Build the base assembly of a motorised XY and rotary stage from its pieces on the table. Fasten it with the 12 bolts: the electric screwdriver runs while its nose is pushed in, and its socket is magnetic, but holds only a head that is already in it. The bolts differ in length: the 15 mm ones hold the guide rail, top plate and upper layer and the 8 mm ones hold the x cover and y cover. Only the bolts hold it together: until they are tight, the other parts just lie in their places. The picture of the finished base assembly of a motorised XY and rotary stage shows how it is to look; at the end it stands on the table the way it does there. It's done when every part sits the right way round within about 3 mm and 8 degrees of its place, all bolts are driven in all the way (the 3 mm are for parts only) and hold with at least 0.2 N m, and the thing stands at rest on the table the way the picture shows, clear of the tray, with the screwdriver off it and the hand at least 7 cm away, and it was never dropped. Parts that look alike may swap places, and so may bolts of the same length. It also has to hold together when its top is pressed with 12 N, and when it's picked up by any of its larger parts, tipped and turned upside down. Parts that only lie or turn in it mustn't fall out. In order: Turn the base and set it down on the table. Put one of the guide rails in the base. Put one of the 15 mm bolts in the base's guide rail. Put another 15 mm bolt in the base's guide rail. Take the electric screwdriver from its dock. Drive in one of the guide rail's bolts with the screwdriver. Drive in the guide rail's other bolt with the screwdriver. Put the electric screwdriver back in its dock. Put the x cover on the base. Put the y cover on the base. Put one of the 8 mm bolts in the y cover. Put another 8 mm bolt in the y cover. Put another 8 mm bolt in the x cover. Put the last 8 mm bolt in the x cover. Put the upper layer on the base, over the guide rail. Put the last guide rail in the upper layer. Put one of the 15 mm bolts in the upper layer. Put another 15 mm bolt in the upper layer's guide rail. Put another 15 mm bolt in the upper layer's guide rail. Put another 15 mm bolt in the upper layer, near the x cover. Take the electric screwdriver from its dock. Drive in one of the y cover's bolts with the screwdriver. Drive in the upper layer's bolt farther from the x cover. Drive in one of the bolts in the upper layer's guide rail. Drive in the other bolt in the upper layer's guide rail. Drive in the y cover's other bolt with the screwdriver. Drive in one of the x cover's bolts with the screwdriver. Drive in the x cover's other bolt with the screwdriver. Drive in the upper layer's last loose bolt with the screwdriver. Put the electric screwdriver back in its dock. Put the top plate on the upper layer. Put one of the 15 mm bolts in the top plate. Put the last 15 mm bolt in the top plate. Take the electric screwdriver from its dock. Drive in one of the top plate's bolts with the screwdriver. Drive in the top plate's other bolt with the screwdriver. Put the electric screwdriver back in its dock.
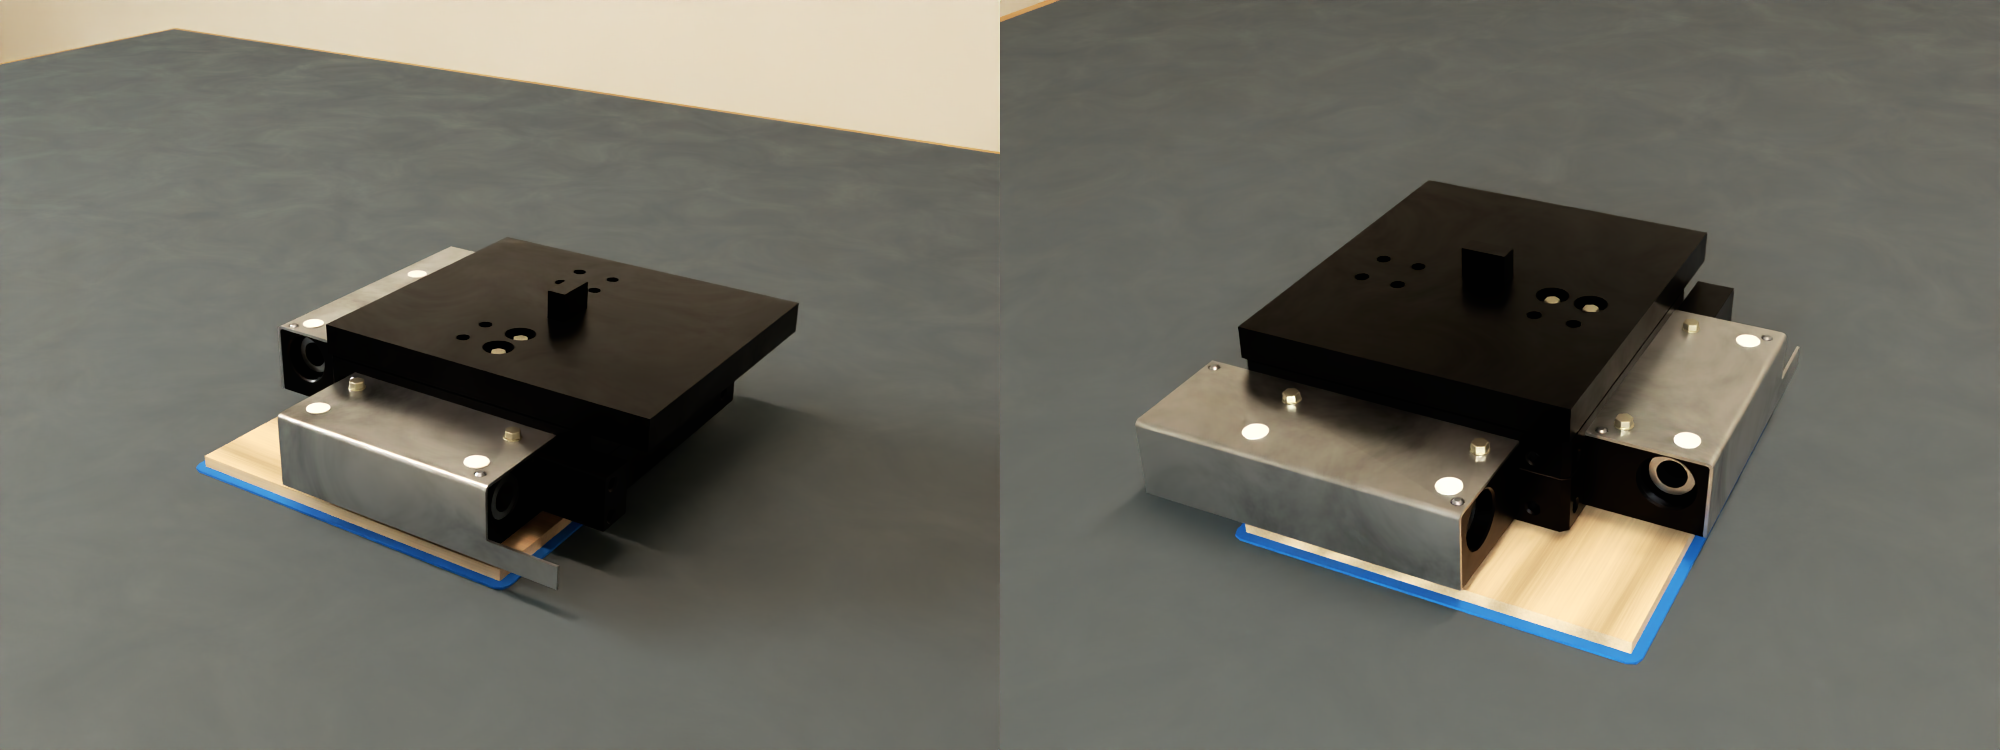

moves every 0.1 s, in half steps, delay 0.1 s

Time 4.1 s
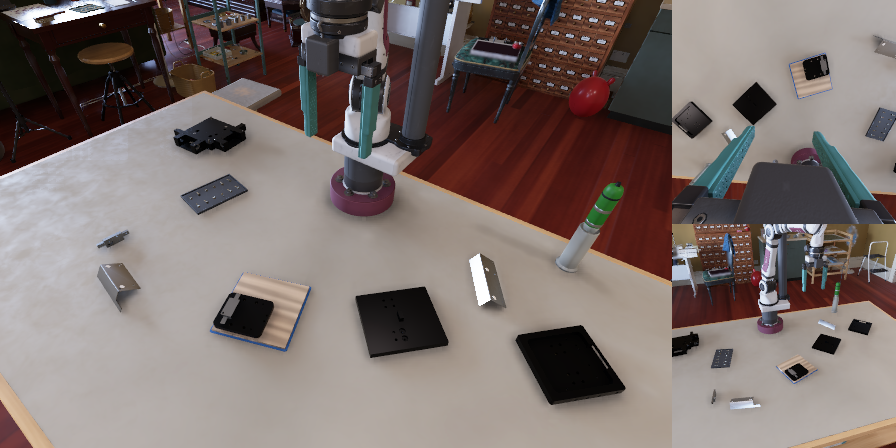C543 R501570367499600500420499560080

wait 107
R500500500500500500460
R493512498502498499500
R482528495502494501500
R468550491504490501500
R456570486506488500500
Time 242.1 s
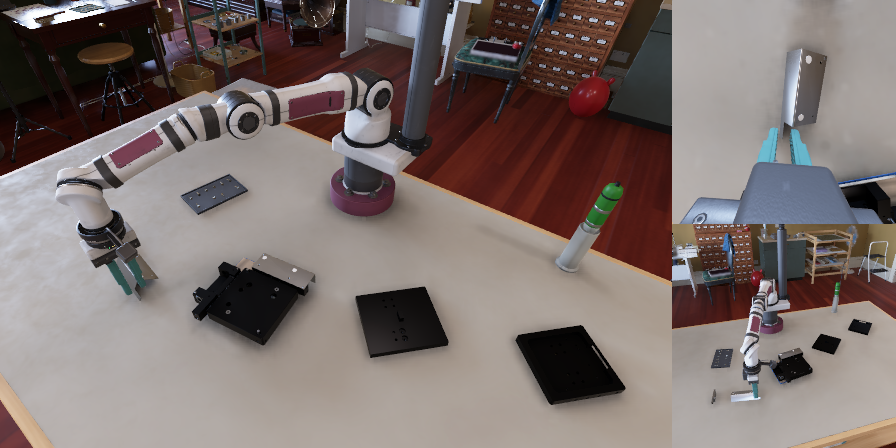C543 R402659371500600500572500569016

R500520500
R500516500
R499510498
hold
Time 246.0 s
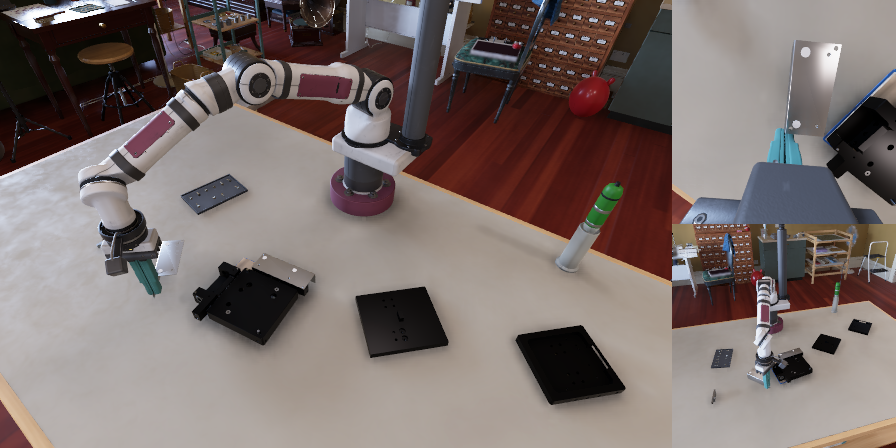C543 R417652365500600499600500501000

R542490487501560498500
R540494488499556498500
R529508491500540500500
R514524498502522499500
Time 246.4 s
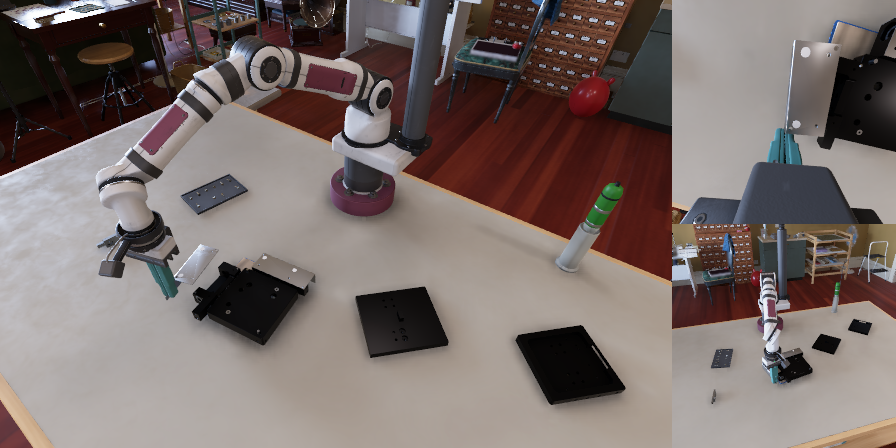C543 R426651362500600499592499460000

R506528498502510499500
R504520499
R502510499
hold
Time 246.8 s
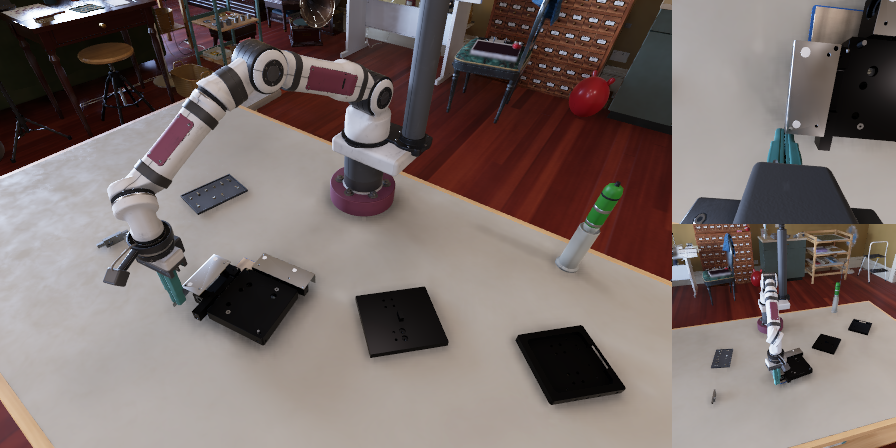C543 R427656362500600500589499454000

hold
hold
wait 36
R504500499
R509504495
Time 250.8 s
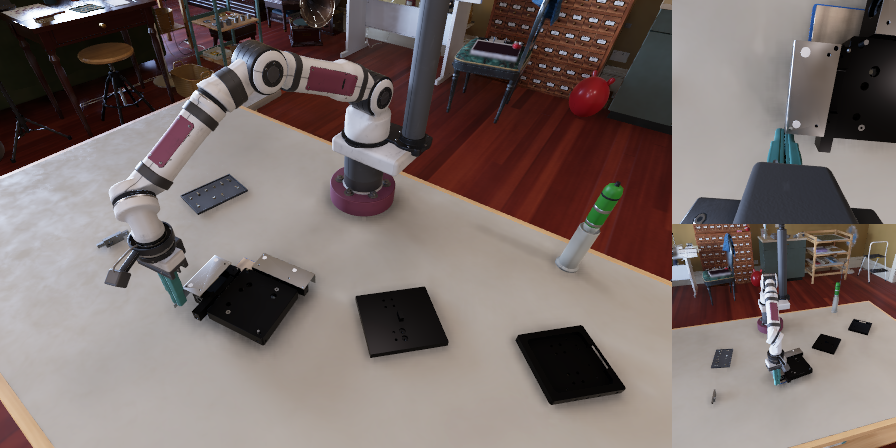C543 R427656362500600499589499454000

R515508493
R519508494501500498500
R517506495
hold
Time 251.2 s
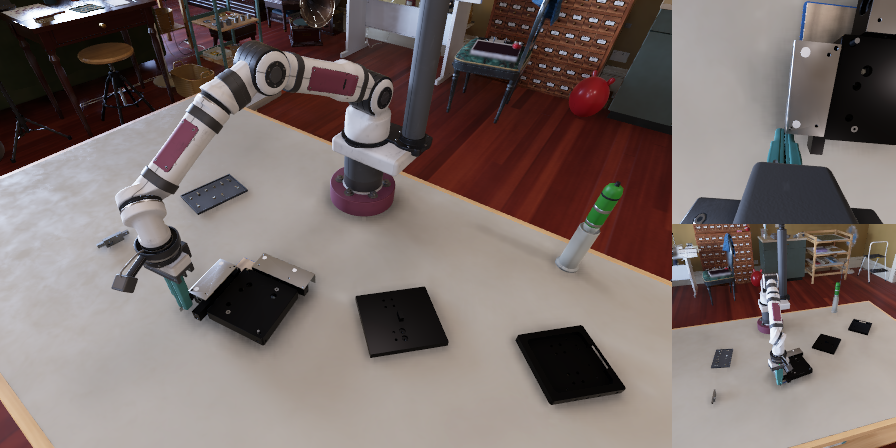C543 R430658360501600500589499454000

hold
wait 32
R502500499
R502502499
R502504499
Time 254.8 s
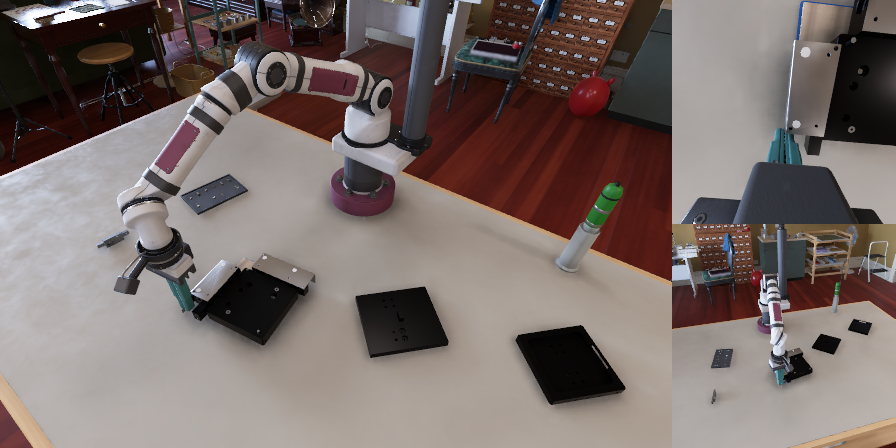C543 R431658360501600500589499454000

hold
R500502500
R500504500
hold
R499504498
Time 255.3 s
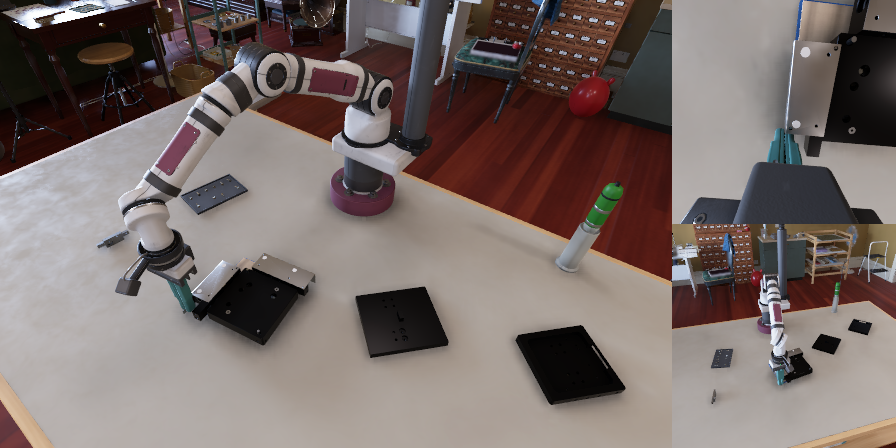C543 R431659360502600500589499454000

hold
hold
R500502500
R502502499
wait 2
R502502501
hold
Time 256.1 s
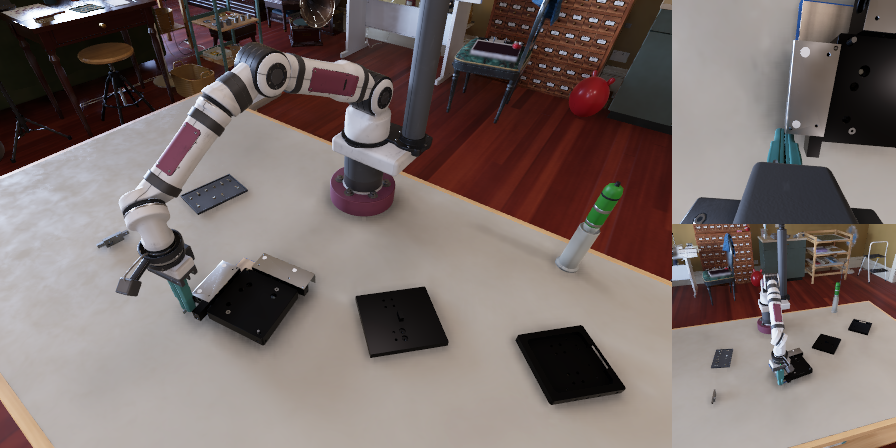C543 R431659360501600500589499454000

R502500501
hold
hold
hold
R502502499
R502504499
R502504499500500500500
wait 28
R502502499
R502500499500500500514
R502500499500500500510
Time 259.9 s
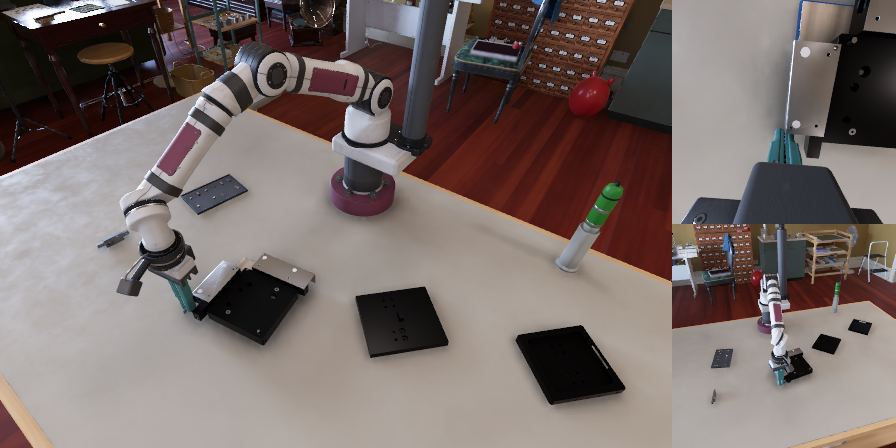C543 R431659360501600500589499454000

hold
hold
hold
hold
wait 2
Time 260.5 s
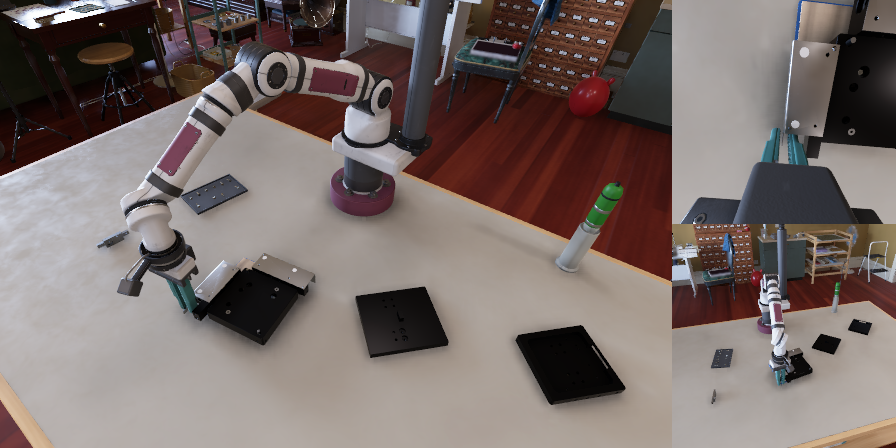C543 R431659360501600500589499454010

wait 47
R500484500
R500464500500500500508
R499438509500494500500
R495420525501488498500
R489426554501472496500
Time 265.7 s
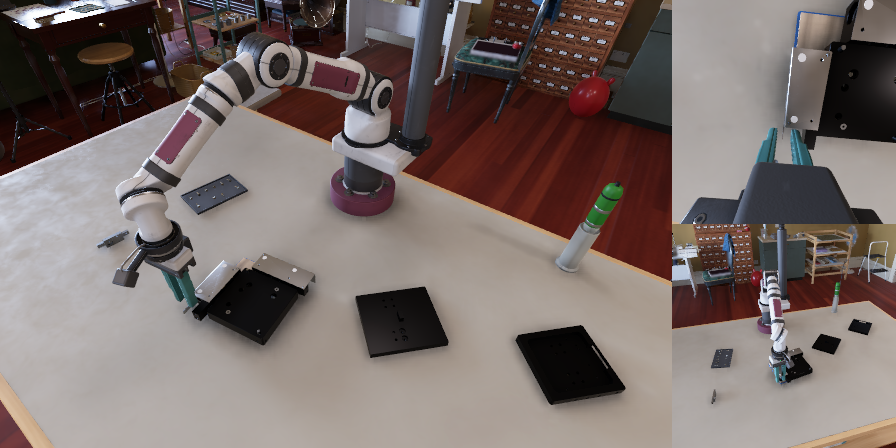C543 R431647363501600500591499458018

R488448583503456495500
R492470603505446494500
R497486612504442493500
R495494614501442491500
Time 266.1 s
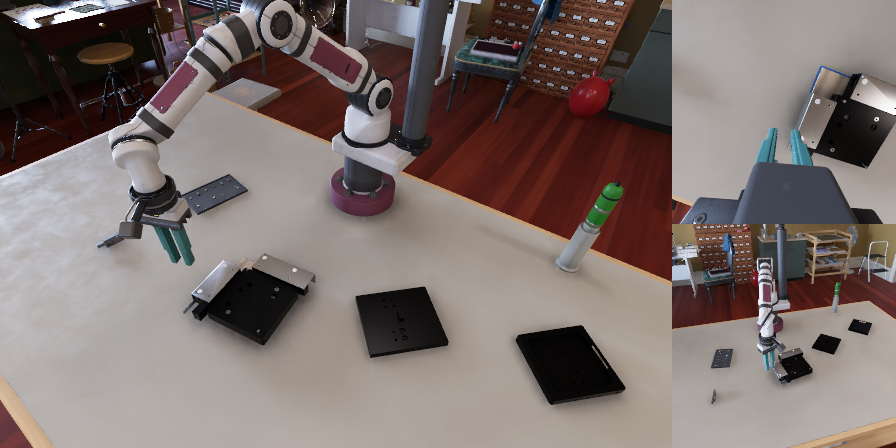C543 R429639380503600502599497488018

R493498613500444494500
R491500614499444496500
R491500614499446496500
R491500614498448499500
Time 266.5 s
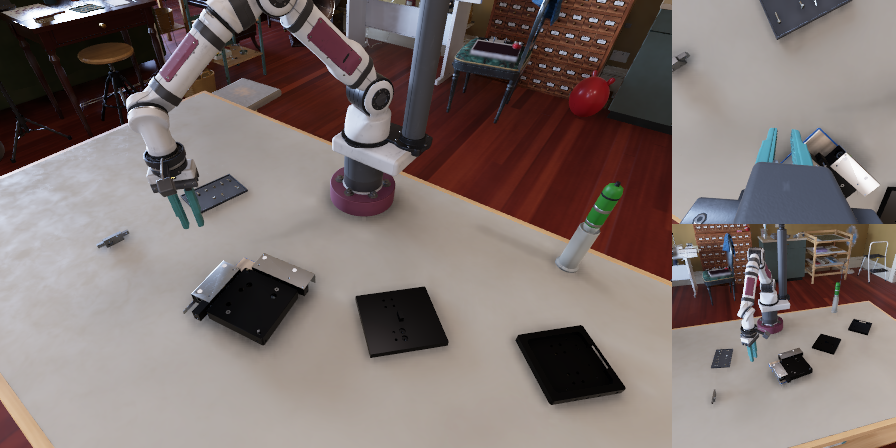C543 R428639404506600502595494529018

R491502614496450501500
R488506612497452503500
R486510611499454504500
R487524609499454504500
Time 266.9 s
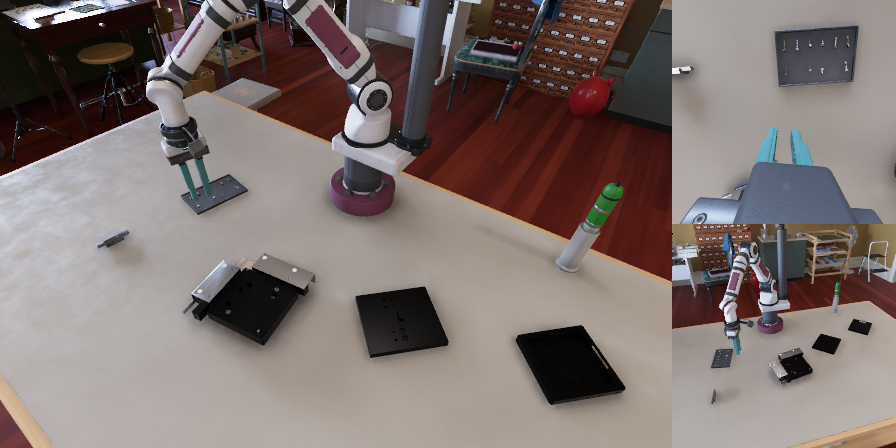C543 R426640428504600500579497561018

R491540601500458506500
R495554573501470504500
R498564540503484503500
R501560516
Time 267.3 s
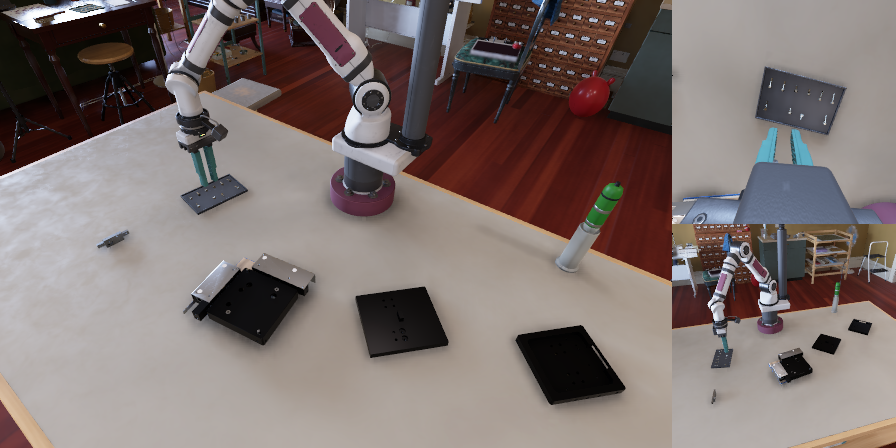C543 R424649446501600499561500579018

R502546506
R501526502
R500510500
hold
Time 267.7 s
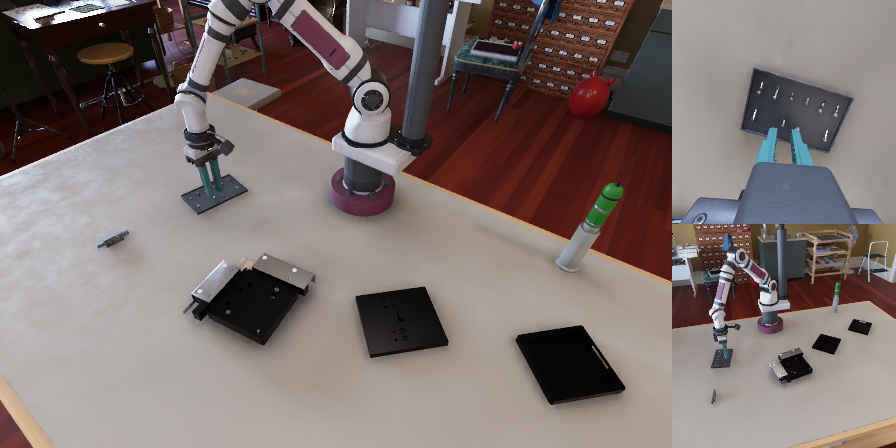C543 R424657447500600500560500580018

hold
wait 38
R500502500500500500494
R500510500500502500500
R499520498
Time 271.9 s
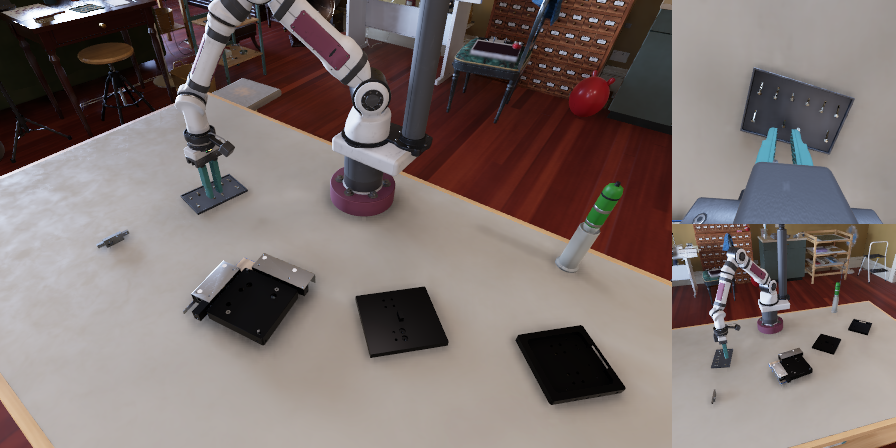C543 R424658447500600500560500580018

R499518498500502500500
R500512500
R500510500
R500510500
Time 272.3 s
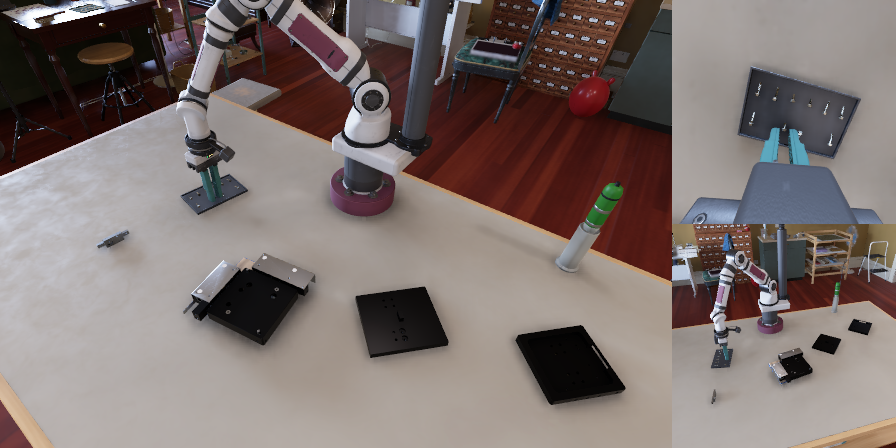C543 R424661447500600500561500579012

hold
hold
R500502500500500500488
hold
hold
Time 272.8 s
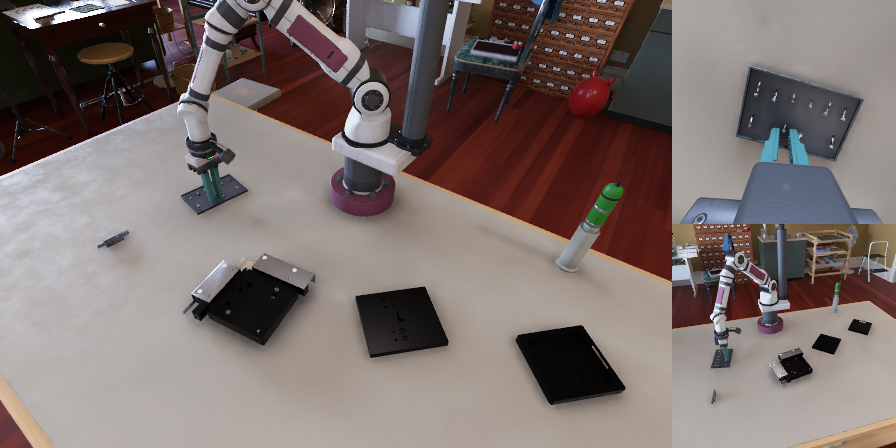C543 R424662447500600500561500579012

hold
hold
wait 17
R500498500
R500484500
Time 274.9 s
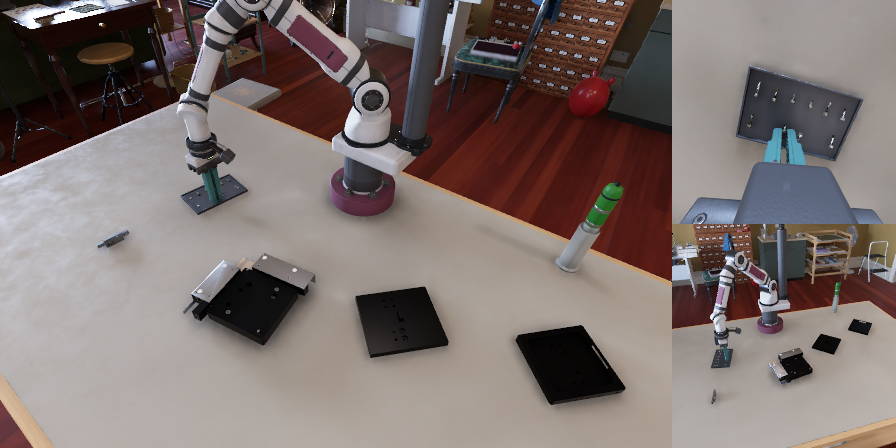C543 R424662447500600500561500579006

R501466496
R504454480494502495500
R510452457489506491500
R516460424480510483500
